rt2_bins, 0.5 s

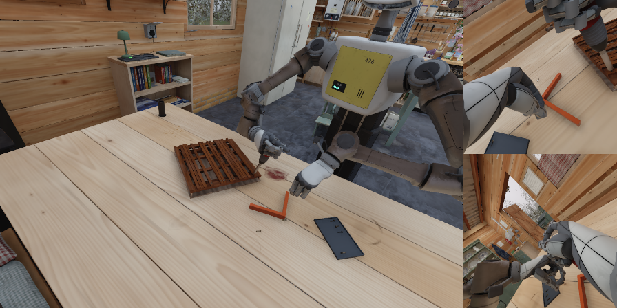R 578 111 225, -48 88 -5, 86 48 14, 0, tips 25 82 120, 25 84 100, 6 44 76, -12 37 70. L 579 186 84, 6 -14 -99, -99 -9 -5, 0, tips 19 -46 123, 20 -57 123, 7 -47 74, -11 -45 66. Base. Camera 1104 475 605, -50 -65 -57, -83 55 9

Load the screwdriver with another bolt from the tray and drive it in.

0 121 91 143 175 119 128 254 128 128 128 128 128 128 128 128 128 128 128 128 128 128 128 128 128 128 255 128 128 128 128 128 128 128 128 128 128 128 128 128 128 128
